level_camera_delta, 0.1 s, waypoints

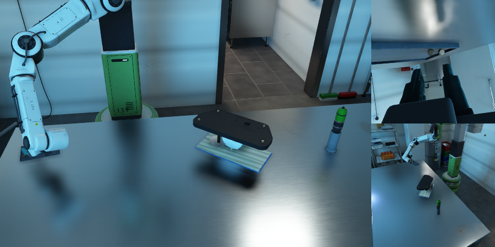R -603 798 1035, -71 53 46, -54 0 -84, 27. Base. Camera 844, 0 55 84, 100 0 0

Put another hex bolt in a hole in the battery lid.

R498503501500500500495 B500500500
